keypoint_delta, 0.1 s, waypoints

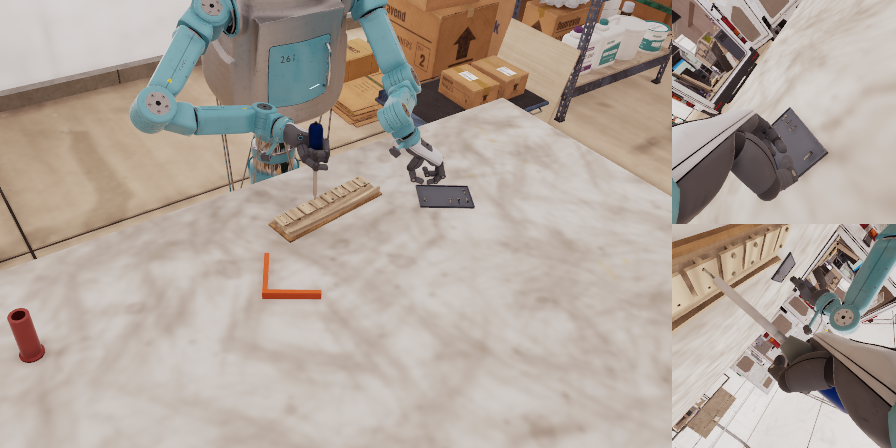R 16 886 1287, 27 4 -96, 96 0 27, 0, tips 37 63 103, 19 34 73, 6 33 72. L 299 1016 1407, -1 100 0, -100 -1 -3, 0, tips 18 -36 107, 18 -58 108, 7 -43 75. Base. Camera 1060, 4 64 77, 100 -6 0

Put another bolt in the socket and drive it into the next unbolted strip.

R500499500500500500500500500t498502499i502513482m500511485 L500500500t500500500i500500500m500500500 B500500500
